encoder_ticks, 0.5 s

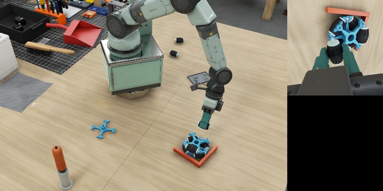R joints -36 50 4 106 -50 33 34, 419 205 97, 25 -28 -93, 72 -59 37, 32. Camera 1254 -290 1082, -72 20 -66, 27 96 0
1634,2620,2091,3254,1479,2426,2435,32

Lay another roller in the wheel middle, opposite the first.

1614,2669,2034,3230,1467,2388,2525,27
